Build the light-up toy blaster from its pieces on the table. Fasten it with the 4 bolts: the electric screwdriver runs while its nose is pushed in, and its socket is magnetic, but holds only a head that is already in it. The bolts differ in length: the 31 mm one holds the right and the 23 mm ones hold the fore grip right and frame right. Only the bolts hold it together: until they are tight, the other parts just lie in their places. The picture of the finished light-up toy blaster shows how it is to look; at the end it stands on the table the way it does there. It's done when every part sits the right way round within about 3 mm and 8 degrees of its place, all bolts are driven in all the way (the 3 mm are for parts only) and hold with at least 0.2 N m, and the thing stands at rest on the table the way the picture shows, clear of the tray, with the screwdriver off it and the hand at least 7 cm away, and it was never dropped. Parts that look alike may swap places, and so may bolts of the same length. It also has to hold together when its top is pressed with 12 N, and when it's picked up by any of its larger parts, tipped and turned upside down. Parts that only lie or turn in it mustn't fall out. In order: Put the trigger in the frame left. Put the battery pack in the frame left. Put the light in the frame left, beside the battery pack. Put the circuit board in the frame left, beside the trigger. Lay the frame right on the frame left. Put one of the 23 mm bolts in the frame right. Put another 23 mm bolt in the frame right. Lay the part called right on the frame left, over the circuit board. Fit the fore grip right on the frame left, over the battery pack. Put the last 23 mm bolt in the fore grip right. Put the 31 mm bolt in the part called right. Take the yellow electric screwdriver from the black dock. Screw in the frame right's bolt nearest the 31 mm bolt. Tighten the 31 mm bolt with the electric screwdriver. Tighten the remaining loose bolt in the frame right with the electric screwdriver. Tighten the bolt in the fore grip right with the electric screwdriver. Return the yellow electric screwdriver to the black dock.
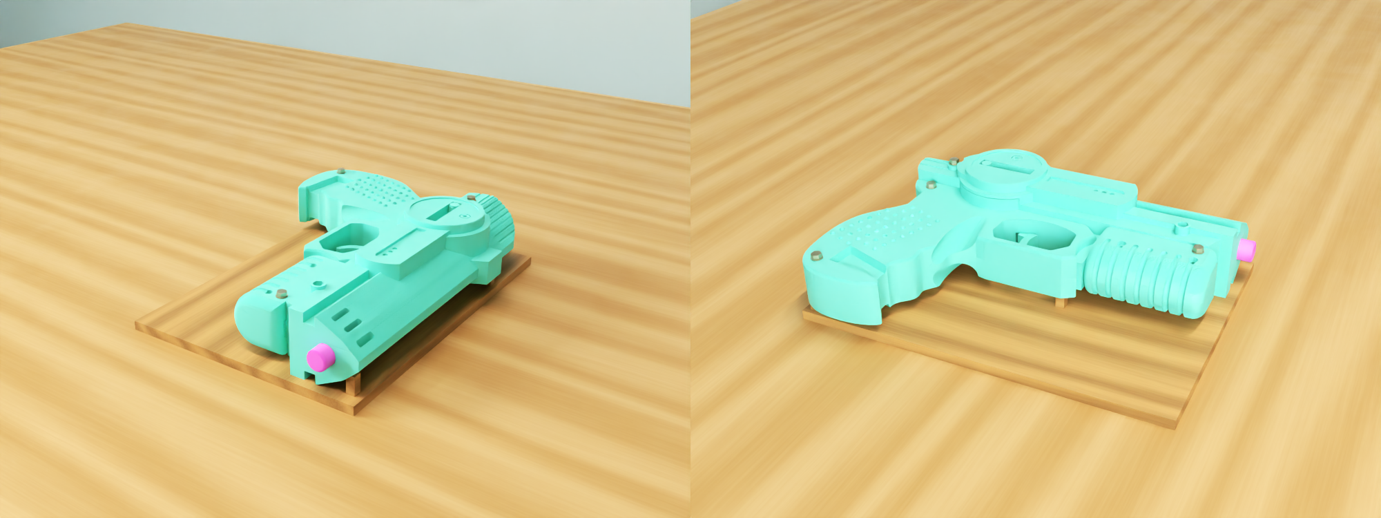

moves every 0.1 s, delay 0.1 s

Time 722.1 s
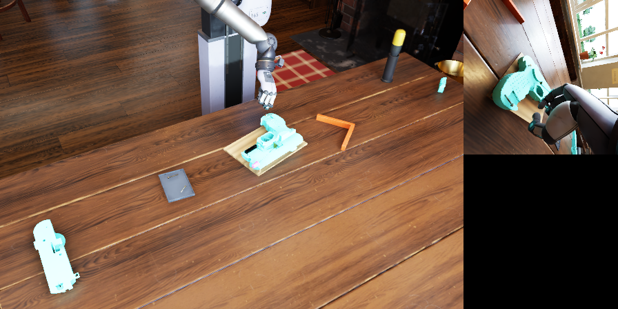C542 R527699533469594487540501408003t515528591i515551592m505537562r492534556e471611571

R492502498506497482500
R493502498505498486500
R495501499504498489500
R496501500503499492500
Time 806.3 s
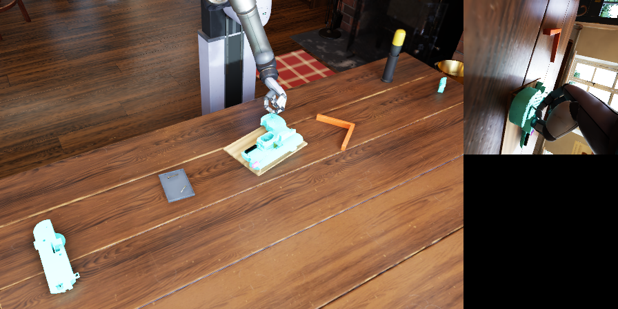C542 R536707535462565434588503452000t515535590i516544591m505538553r492536547e502607573

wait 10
Rt501504497
hold
hold
hold
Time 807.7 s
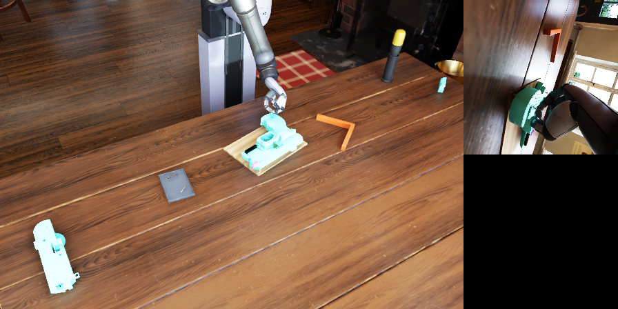C542 R536707535462565434588503452000t515535590i516544591m505538553r492536547e502607573

hold
hold
hold
Ri500498499
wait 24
R501500501
R501501502501500499500
Ri500498500
R500500502501500499500
hold
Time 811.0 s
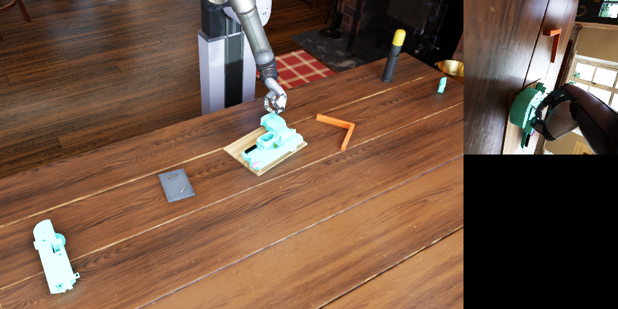C542 R536708536462565434588503452000t515535590i516544591m505538553r492536547e502607573

hold
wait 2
Rt502505497
hold
hold
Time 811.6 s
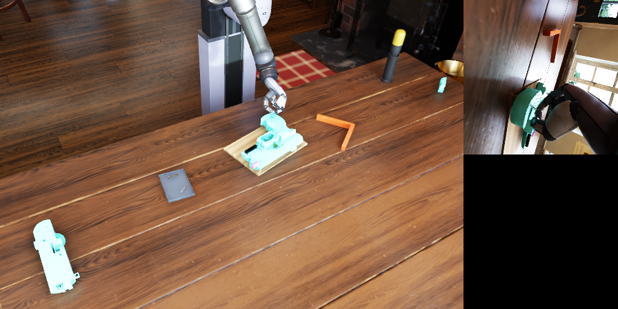C542 R536708536463566435588503452000t515534590i516543591m505538553r492536547e502607573

hold
hold
hold
hold
hold
hold
hold
hold
hold
hold
hold
hold
hold
hold
hold
hold
hold
hold
hold
hold
Rt501505497
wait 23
R501500500
hold
hold
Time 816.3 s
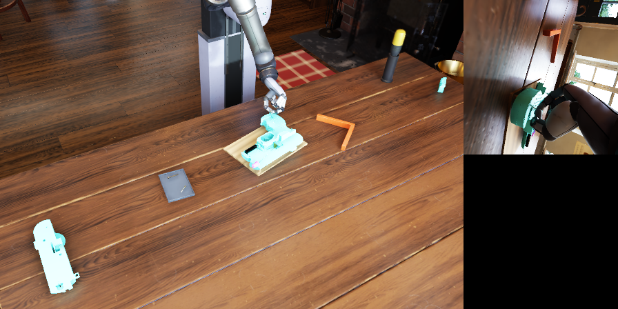C542 R536708536463566435588503452000t515534590i516544591m505538553r492536547e502607573

R500500501
R500500501499500500500
R501500501498500501500
R501500502496500502500e505504499
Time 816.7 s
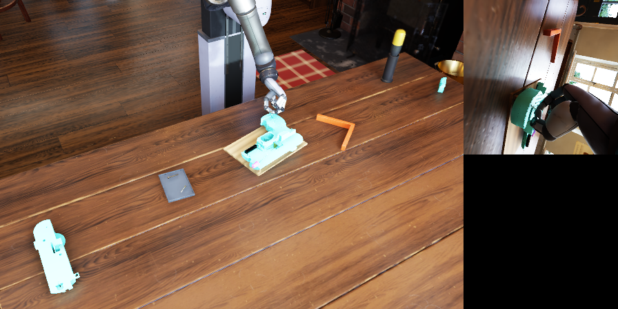C542 R536708536463565434588502452000t515534590i516544591m505538553r492536547e502607573

R501499502494500504500t500505497
R501499502493500505500
R501499502492500505500
R502500502491500505500t500504498i501496498
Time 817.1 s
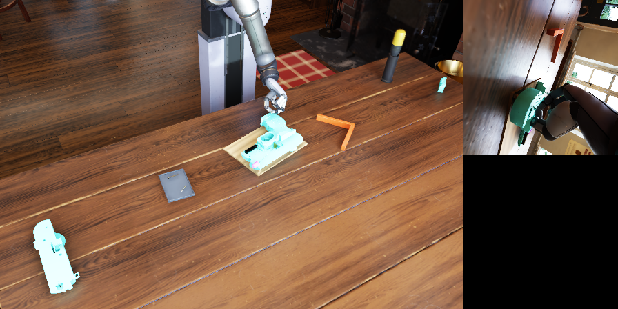C542 R536708536460559430588503452000t515535590i516543591m505538553r492536547e505609573

R502500502491500505500
R502500502491500505500
R501499502491500505500r500500501
R501500503491500505500t500504498i500497499
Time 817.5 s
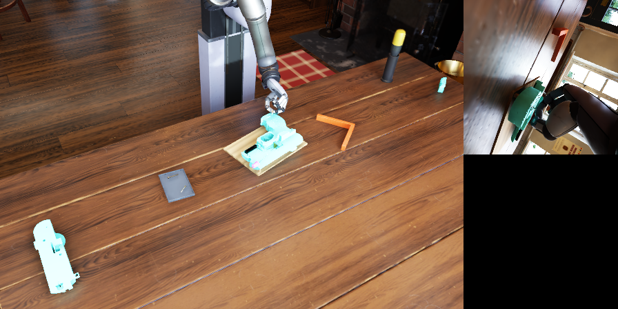C542 R537708536457549424588503452000t515536590i517542590m505538553r492536547e511612573

R501500503491500506500
R501501503491501506500t501504498
R501501502490500506500t501505498r500500499
R501501502493500504500
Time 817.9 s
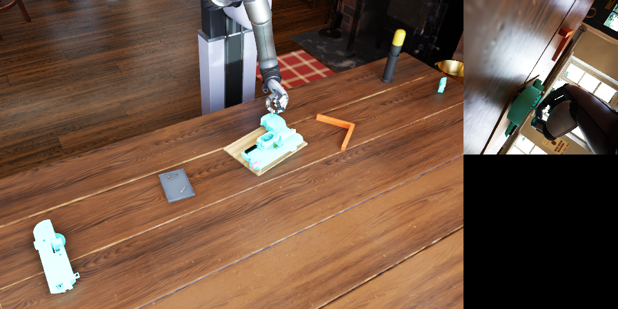C542 R537707536453537420587504451000t514536590i516541590m505538553r492536548e517615574

R500498500503500498500
hold
Rt501504498m500500501r500500501
hold
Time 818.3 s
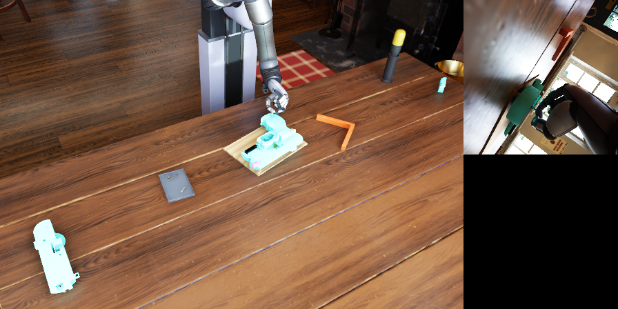C542 R537707536454538420587503451000t514536590i516541591m505538553r492536547e518615575

Rm500500502r500500502
R500500501
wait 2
Rr500499500
hold
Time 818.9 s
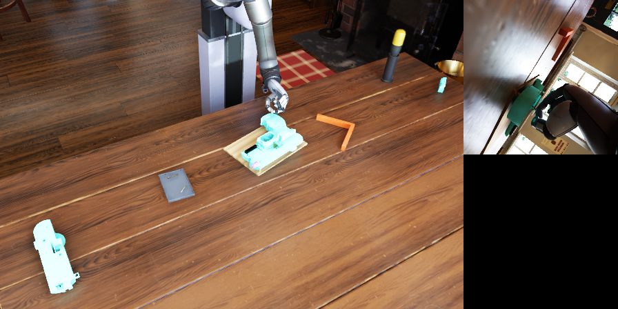C542 R537707536454538420587503451000t514536590i516541591m505538555r492535549e518615574

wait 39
R501499501
R501499502
R502499503
hold
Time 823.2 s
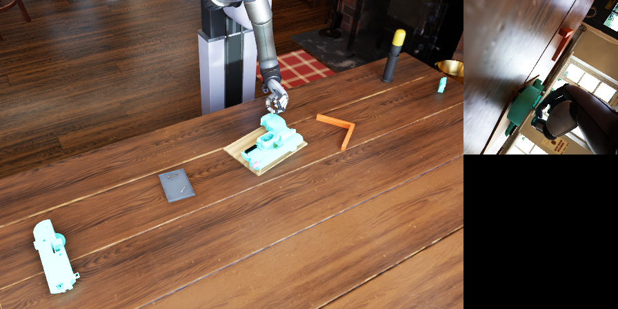C542 R537707536454538420587503451000t514536590i516541591m505538555r492535549e518615574

hold
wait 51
Rt501503498i501498499m500500501r500500501
Rt500496499i499505500m500500502r500499503
Rt500489501i498513501m500499506r500499505
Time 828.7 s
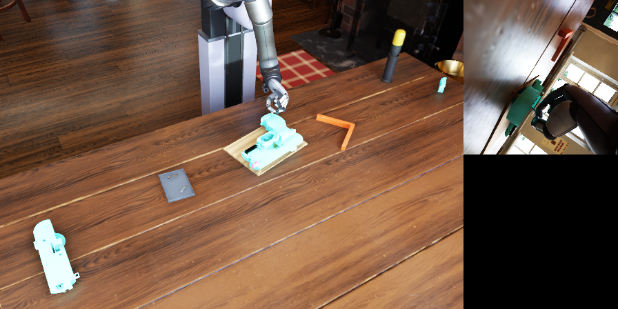C542 R537707537454538420587503451000t514536590i516542591m505538555r492535549e518615575

Rt500485501i498515501m500499507r500499505
Rm500499504r500500504
Ri499505500m500500502
hold
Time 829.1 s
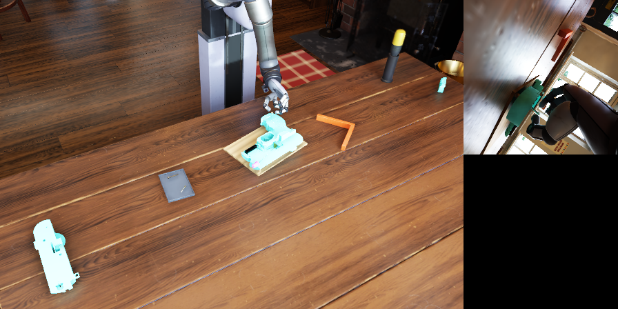C542 R537707537454538420587503451011t514523591i515556592m506536562r492534555e518615575

hold
hold
Rt500500499
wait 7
R500500501499500501500
R500501502497500501500
R499502500497500501500
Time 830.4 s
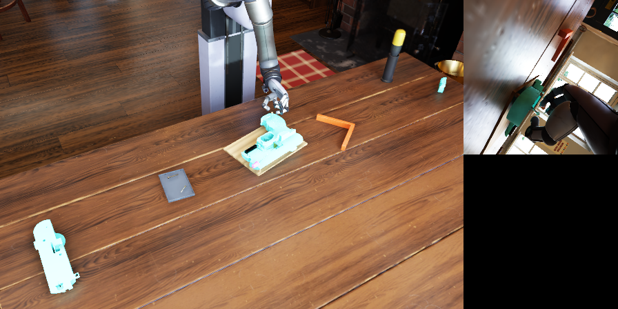C542 R537707537454538420587504451014t514521590i514558592m506536562r492534556e518615575

R498502498498500501500
R498502497
hold
hold
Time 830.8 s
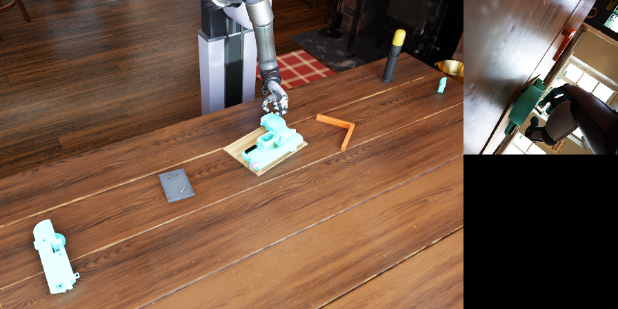C542 R536708536453535419587503451014t514521590i514558592m506536562r492534556e519617574

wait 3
R500499501
hold
R500499500
R498500497
R497500494
R496500493
R496499494
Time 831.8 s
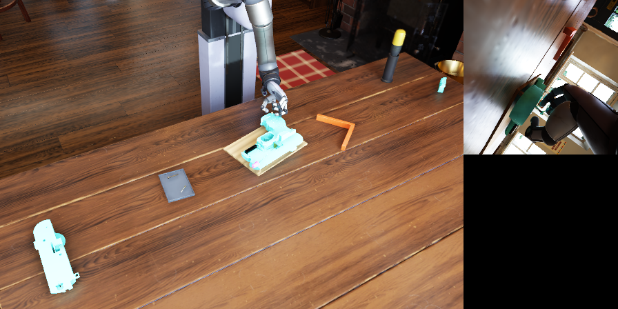C542 R536708535453535419587503451014t514521590i514558592m506536562r492534556e519617574

R498499497
hold
hold
hold
hold
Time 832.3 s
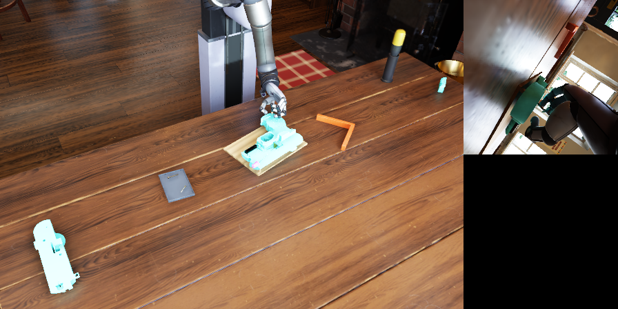C542 R535708533453535419587503451014t514521590i514558592m506536562r492534556e518617574

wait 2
Rt500504500i500496500
Ri501495500
Rt500504500i501495500
Rt500503500i501495500
Ri500495500
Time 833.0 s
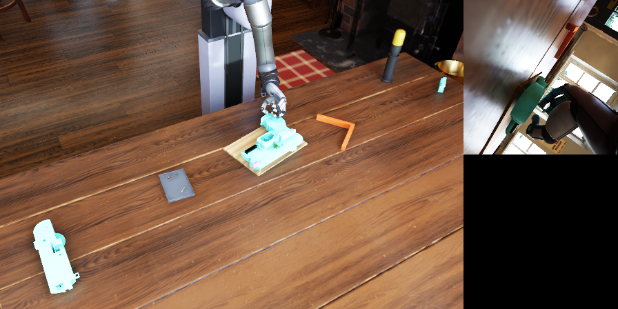C542 R535708533453535419587503451007t515525590i515552592m506536562r492534556e518617574

Rt500502500i500495500
Rt500502500i500495500
Rt500503500i501495500
Rt500503500i501495499
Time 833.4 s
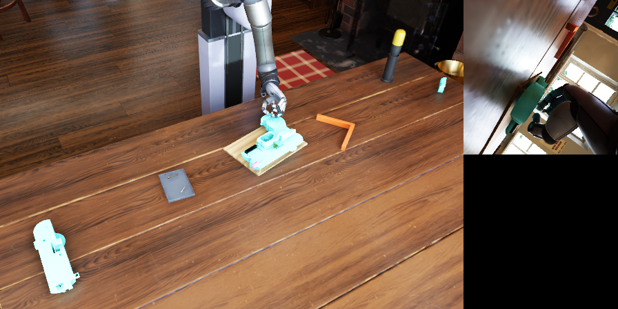C542 R535708533453535419587503451001t515528590i515546592m506536562r492534556e518617574

Rt500504500
Rt500504500i500498500
Rt500504500
Rt500504500
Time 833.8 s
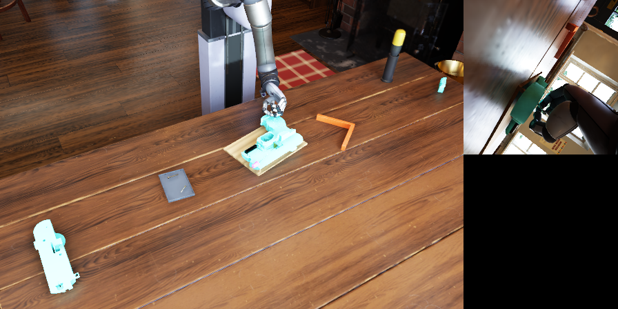C542 R535708533453535419587503451000t515532591i516543592m506536562r492534556e518617574

Rt500505500
Rt500501499i500498499
Rt501502498i501496498m500500498r500500498
Rm500500497
Rr500500497
Ri500498498m500500498
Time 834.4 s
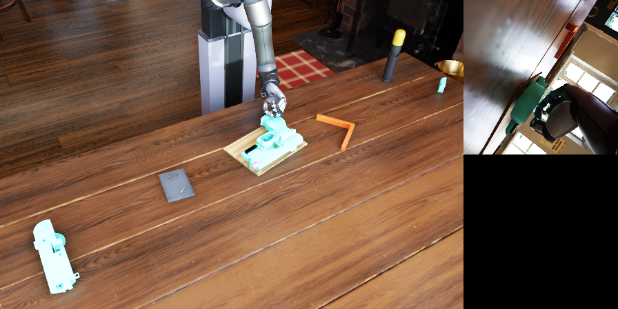C542 R535708533453535419587503451000t515533590i517542592m506537560r492534553e518617574

Rt500503499m500500498r500500498
hold
hold
Rr500501499
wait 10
R500499502499500500500
R501499503
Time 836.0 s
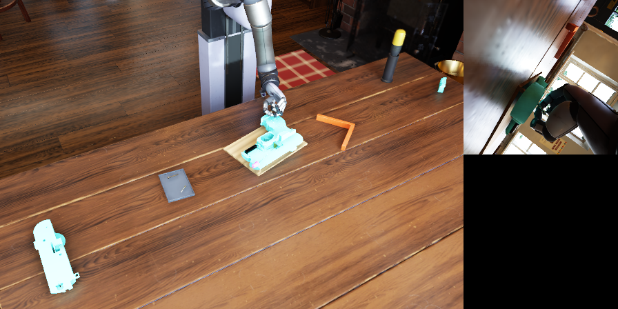C542 R535708533453535419587503451000t514534590i516542591m506537558r492535551e518617574

R502499504
R502499504
R502499503
R502499503
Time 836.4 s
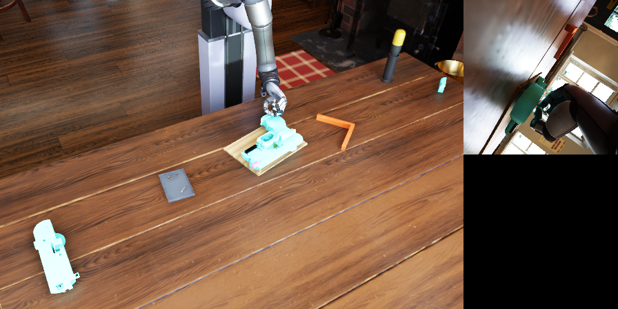C542 R535708534453535419587503451000t514534590i516542591m506537558r492535551e519617574

hold
R501500503
hold
hold
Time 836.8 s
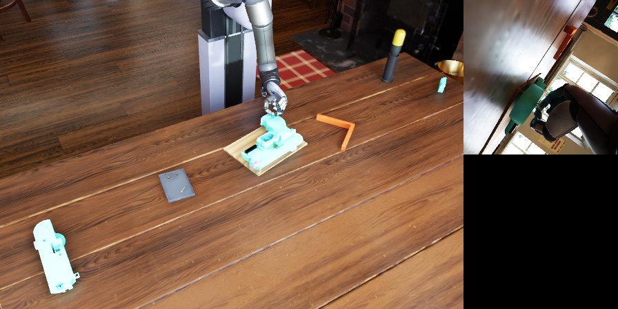C542 R536708535453535419587503451000t515534590i516542591m506537558r492535551e519617574

R501499502
hold
hold
hold
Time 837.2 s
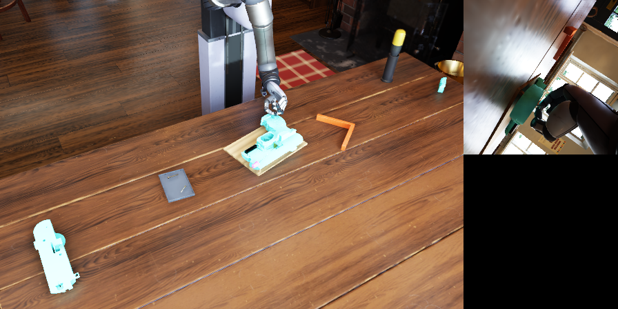C542 R536708535453535419587503451000t514534590i516542591m506537558r492535551e519617574

hold
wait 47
Rt500501499
Rt500497500i499503500m500500501r500499502
Rt500492502i499510501m500500504r500499504
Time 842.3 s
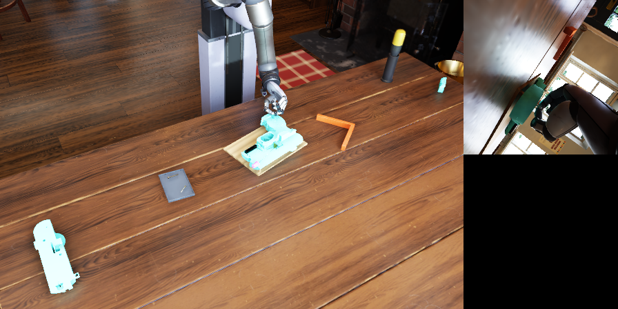C542 R536708535453535419587503451000t514534590i516542591m506537558r492535551e519617574

Rt500490501i498512501m500500505r500499504
Rt500493500i499510500
Rt500496499i499505500
hold
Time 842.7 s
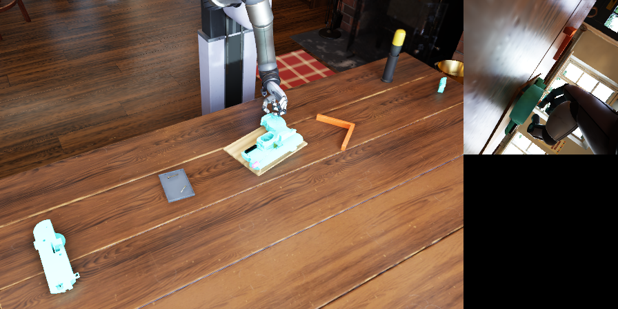C542 R536708535453535419587503451008t514525591i515554592m506536563r492534555e519617574

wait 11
R500494501
R500489501
R500485500502500498500
R500484499505500497500
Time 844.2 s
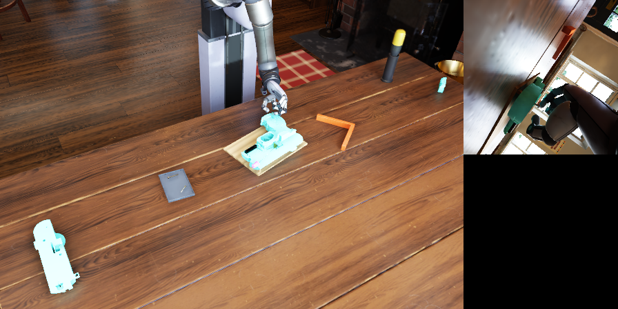C542 R536707535453535419587503451009t514524590i514555592m506536563r492534555e519616575

R501483498508500495500e476477502
R501482498511500494500
R501482497513500493500
R501482497513500492500
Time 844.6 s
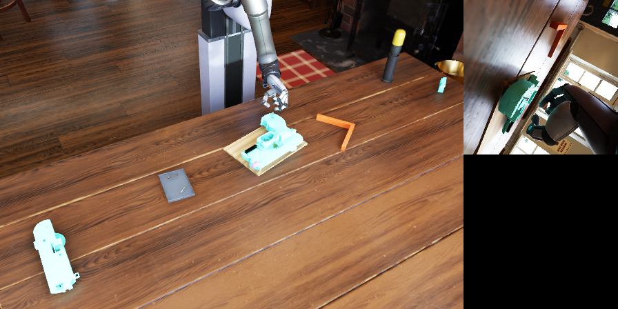C542 R536702535455544422587503451009t514524590i514555592m506536563r492534555e512608576

R501485497512500493500
R500488498510500494500
R500491498508500496500
R500492499505500497500
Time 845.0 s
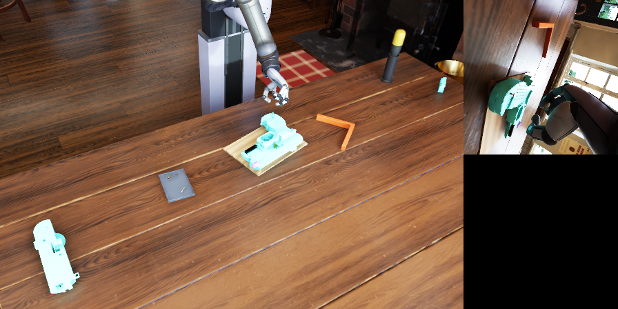C542 R536697534460559430588502452009t514524590i514555592m506536563r492534555e501600578

R501495499503500498500
hold
hold
hold
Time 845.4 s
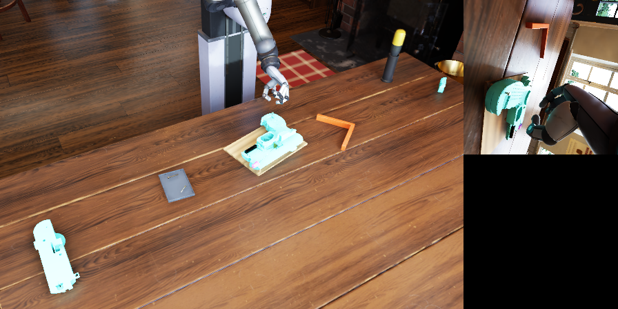C542 R536695533462563433588502452009t514524590i514555592m506536563r492534555e498598579

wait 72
Rt500499501i500501502
Rt500494507i498508508
Rt500483513i498520513
Rt500473512i499527510
Rt499475506i500523503
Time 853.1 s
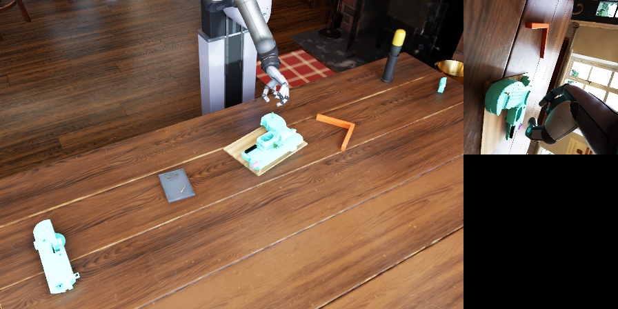C542 R536695533462563433588502452021t514517598i512565601m506536563r492534555e498598579

Rt498482500i501513498
hold
hold
hold
hold
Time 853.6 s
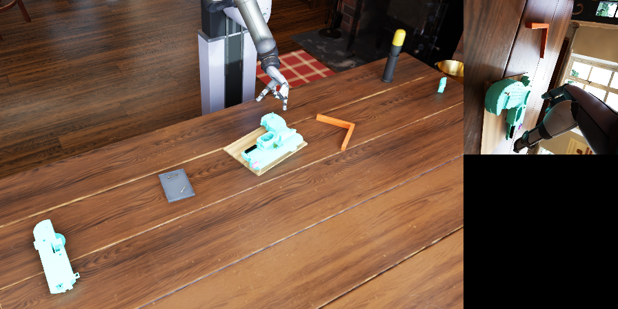C542 R536695533462563433588502452059t512490603i513586605m506536563r492534555e498598579

Ri500503499
Rt500501500i499498500
R501499501501498500500t501502501i500497501
R501500500503495499500t500503501i500499500
R501500499506491498500t500503501
R501501498509487496500
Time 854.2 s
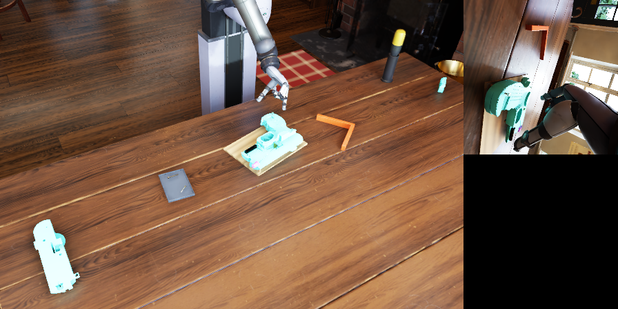C542 R537695533464565433589503455055t513492604i513582606m506536563r492534555e496598579

R502500497510485496500
R502501496511483496500t500501500i500503499
R502500496512482496500
R502500496513482497500
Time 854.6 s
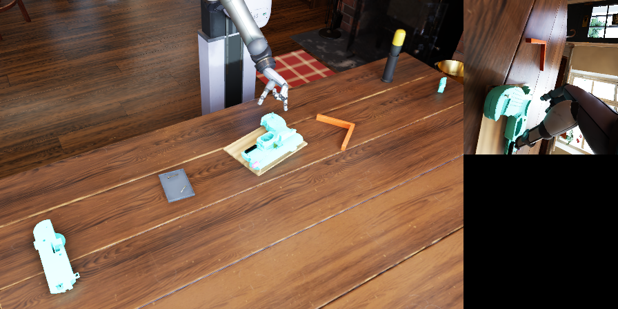C542 R538696532480575436596503473052t513494604i513581606m506536563r492534555e486598578

R502500496513482497500
R503501495512482498500
R503501495512482499500
R503501495513482500500
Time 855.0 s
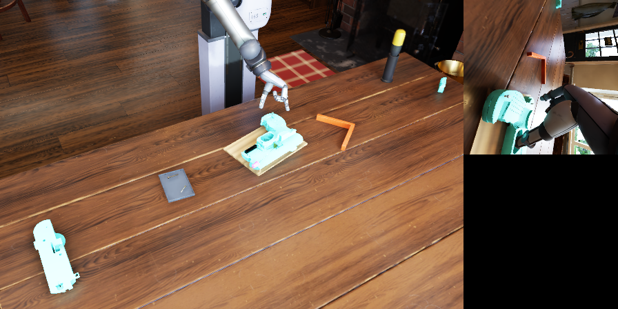C542 R539697531496584446600502496052t513494604i513581606m506536563r492534555e475601578

R503501495513482500500
R503501494513482501500
R503501494513482501500
R504502495513482502500
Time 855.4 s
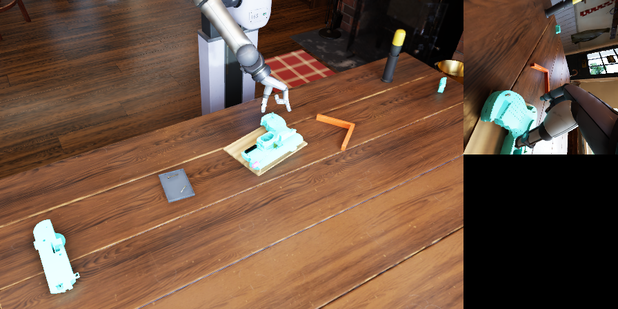C542 R541698529505592460598502518052t513494604i513581606m506536563r492534555e471606575

R504502495512482503500e514514488
R504502495512482504500
R505501495512482505500
R505501495512482505500
